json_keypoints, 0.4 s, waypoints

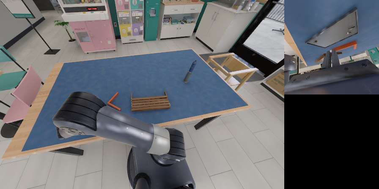R 327 344 55, 44 -63 -64, 82 57 1, 6. Base. Camera 13 140 687, 59 -12 -80, -20 -98 0
{"arm": {"points": [274.3, 419.0, 132.0, 315.9, 336.1, 54.7, 337.5, 351.0, 54.9]}, "base": [0.0, 0.0, 0.000]}

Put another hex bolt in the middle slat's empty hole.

{"arm": {"points": [309.0, 241.6, 170.2, 330.0, 185.3, 65.6, 352.9, 194.9, 68.0]}, "base": [0.0, -0.2, 0.000]}
